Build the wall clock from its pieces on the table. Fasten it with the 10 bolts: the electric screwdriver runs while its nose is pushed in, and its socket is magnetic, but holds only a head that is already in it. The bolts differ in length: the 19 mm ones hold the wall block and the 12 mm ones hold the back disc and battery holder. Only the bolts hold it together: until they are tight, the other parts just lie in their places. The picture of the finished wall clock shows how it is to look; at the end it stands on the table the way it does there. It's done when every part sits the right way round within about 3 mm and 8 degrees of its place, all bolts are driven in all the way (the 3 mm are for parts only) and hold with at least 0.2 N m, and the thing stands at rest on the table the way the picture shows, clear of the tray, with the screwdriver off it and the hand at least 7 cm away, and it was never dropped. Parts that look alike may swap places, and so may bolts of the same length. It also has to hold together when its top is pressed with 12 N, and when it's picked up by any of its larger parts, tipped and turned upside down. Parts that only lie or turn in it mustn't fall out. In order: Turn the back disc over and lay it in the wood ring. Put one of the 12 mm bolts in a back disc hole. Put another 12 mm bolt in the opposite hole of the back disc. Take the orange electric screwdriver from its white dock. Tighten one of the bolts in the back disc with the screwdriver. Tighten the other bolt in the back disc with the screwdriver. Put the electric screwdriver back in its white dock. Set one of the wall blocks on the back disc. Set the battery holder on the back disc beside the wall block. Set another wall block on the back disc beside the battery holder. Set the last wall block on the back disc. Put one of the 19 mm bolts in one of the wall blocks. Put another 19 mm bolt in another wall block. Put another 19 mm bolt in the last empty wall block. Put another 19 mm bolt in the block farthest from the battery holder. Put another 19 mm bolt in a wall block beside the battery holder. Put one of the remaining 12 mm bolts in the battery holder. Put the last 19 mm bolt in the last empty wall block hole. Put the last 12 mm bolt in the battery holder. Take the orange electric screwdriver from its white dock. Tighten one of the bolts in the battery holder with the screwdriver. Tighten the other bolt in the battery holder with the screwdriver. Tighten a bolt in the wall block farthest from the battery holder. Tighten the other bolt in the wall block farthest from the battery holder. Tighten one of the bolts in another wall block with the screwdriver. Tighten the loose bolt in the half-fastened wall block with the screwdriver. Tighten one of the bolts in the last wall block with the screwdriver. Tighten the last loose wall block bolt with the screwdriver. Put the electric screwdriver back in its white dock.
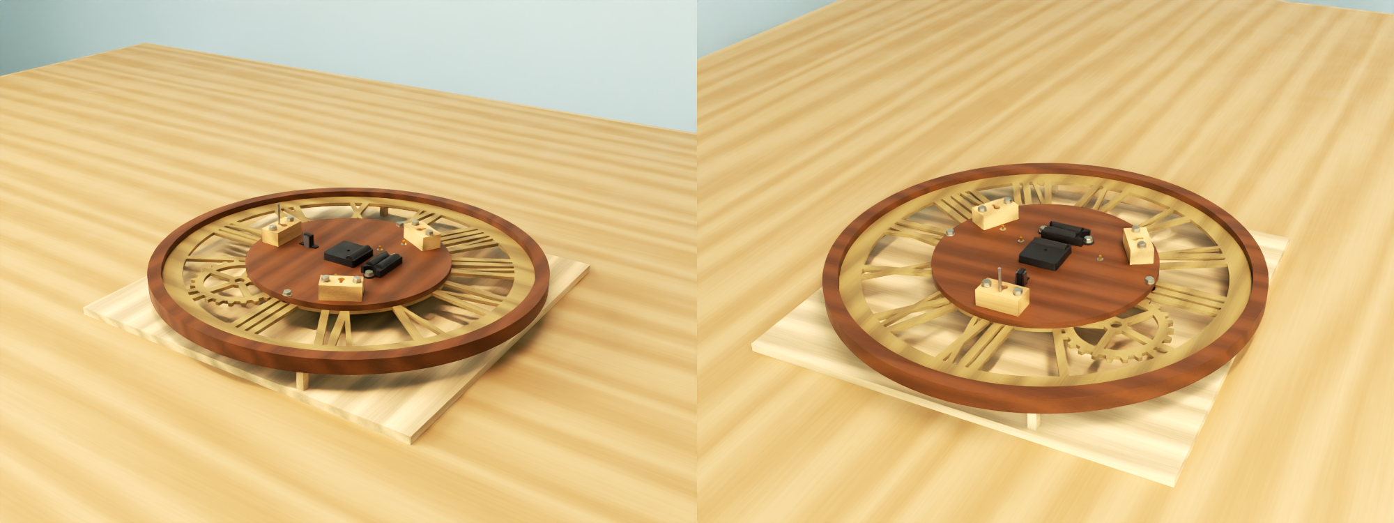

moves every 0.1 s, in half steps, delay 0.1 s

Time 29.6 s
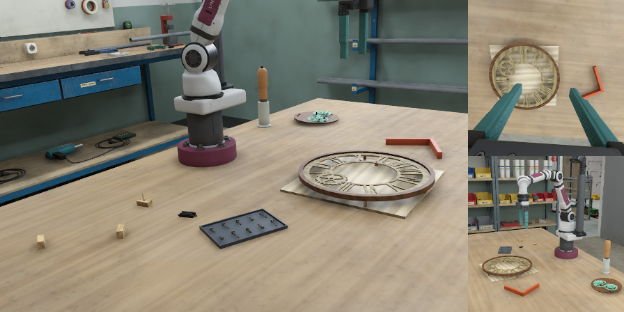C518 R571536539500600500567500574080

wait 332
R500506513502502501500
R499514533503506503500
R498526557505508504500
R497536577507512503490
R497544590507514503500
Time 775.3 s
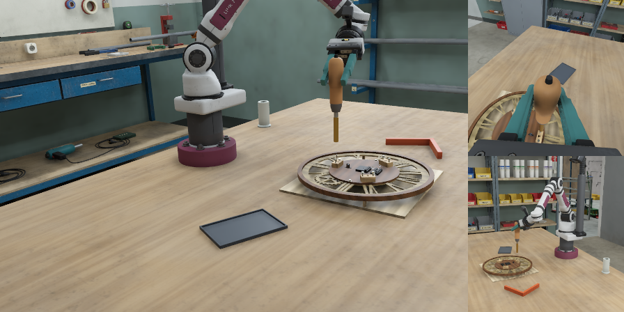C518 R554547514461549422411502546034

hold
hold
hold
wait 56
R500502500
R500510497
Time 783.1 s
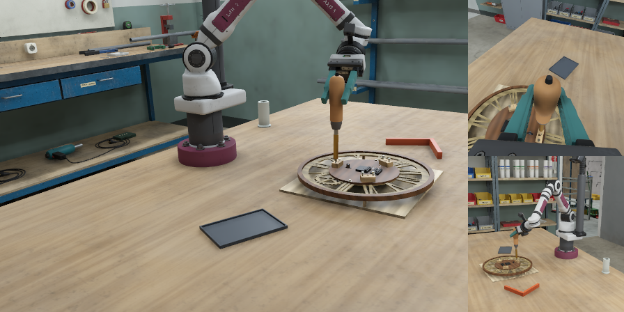C518 R553558511460551424411500546034

R500504500
R500498500
hold
hold
hold
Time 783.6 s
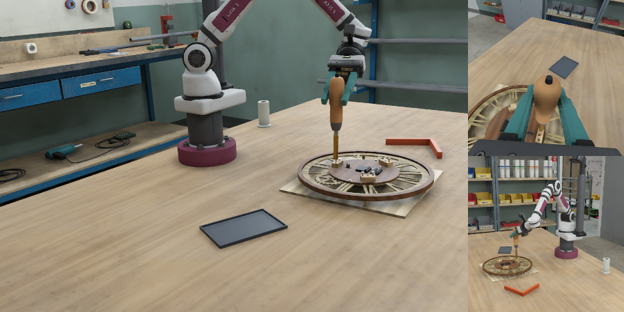C518 R553558511460551424411500546034

hold
hold
R500500503
hold
hold
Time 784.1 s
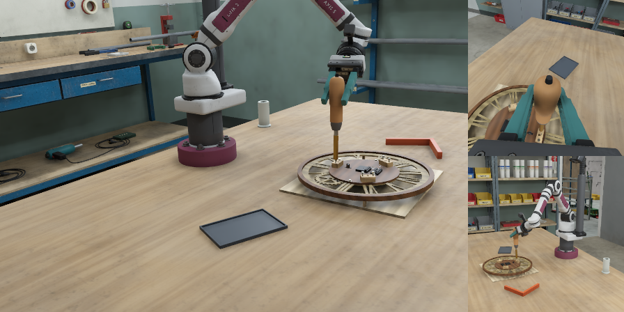C518 R553558511460551424411500546034

hold
hold
hold
hold
R502500501
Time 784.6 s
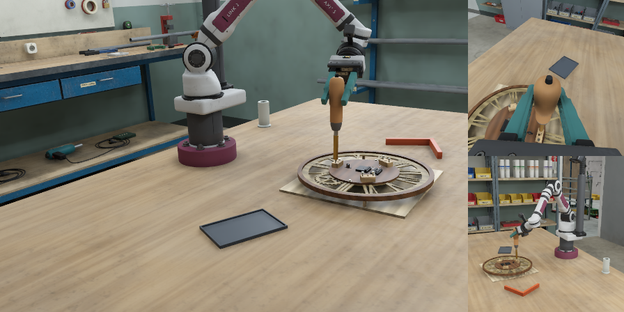C518 R553558512460551424411500546034

R502504501
R500506500
R500506500
R499508502
hold
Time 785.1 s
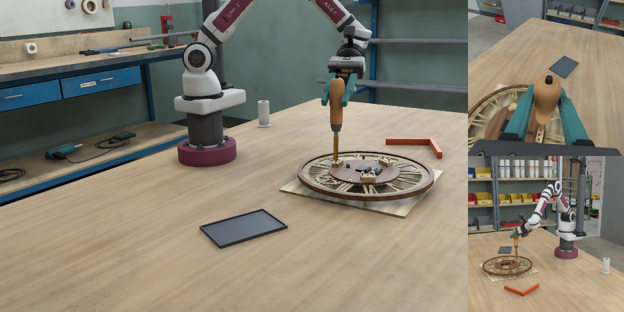C518 R554559512460551423411500546034

hold
R500504500
hold
R500506500
hold
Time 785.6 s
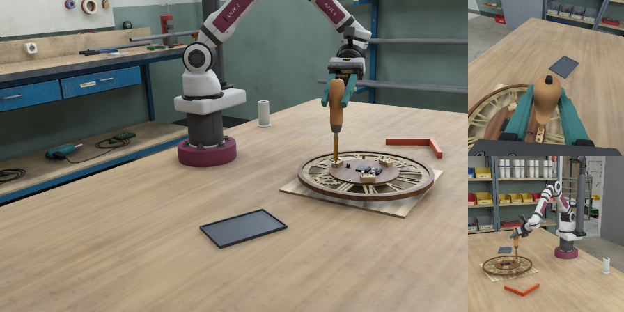C518 R554559512460551423411500546034

hold
hold
R500506500
hold
hold
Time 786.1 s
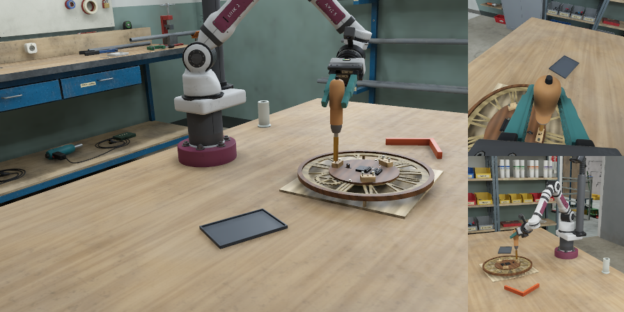C518 R554560512460551423411500546034

R499506502
hold
hold
hold
R500506500
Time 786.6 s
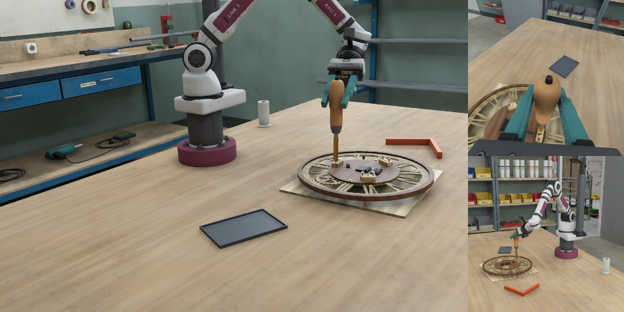C518 R554560512460550423411500546034

hold
hold
hold
hold
R500506500
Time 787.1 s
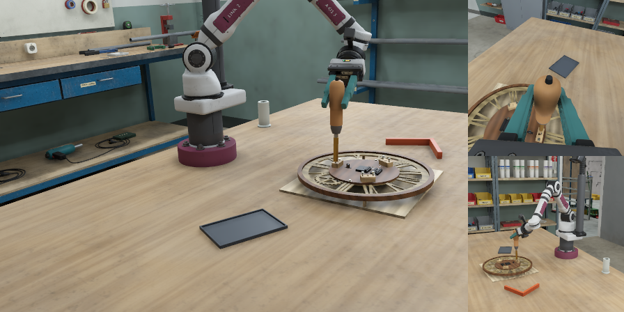C518 R554560512460550423411500546034

hold
hold
hold
hold
R500506500
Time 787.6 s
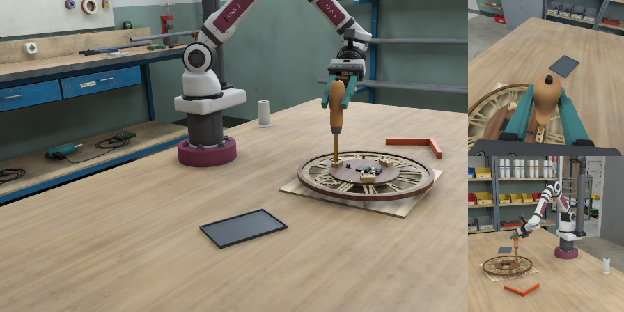C518 R554560512460551423411500546034

hold
hold
hold
hold
hold
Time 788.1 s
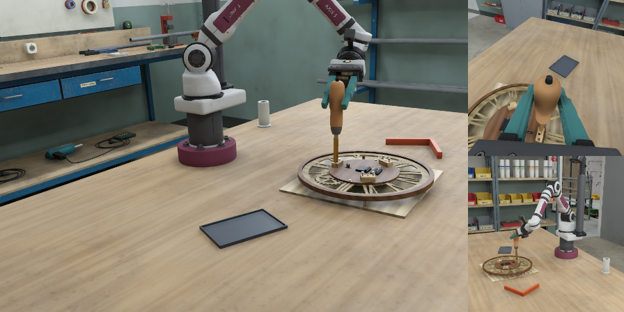C518 R554561512460551423411500546034

hold
hold
R499506502
hold
hold
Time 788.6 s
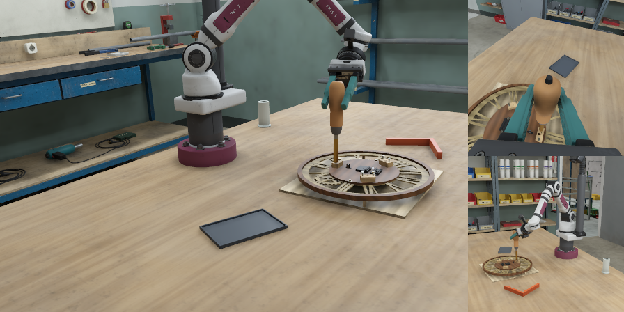C518 R554561512460551423411500546034

R500504500
hold
R500506500
hold
hold
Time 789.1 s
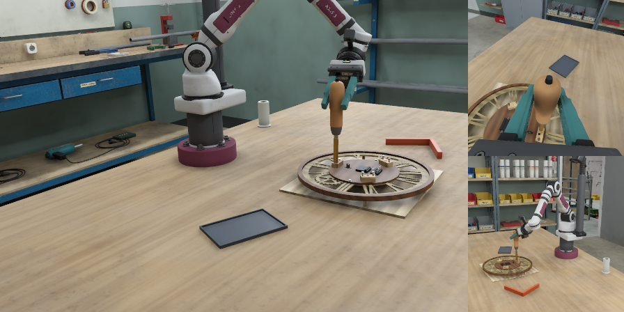C518 R554561512460550423411500546034

hold
R500506500
hold
hold
hold
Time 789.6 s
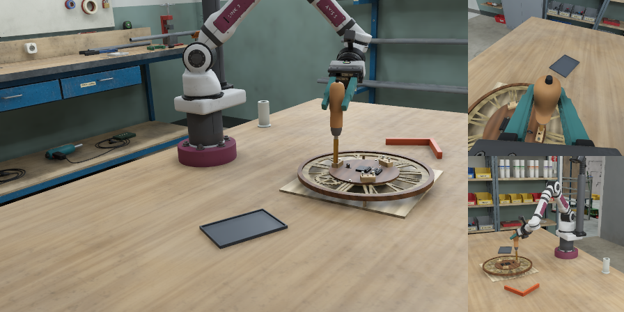C518 R554561512461551423411500545034

hold
hold
R500506500
hold
hold
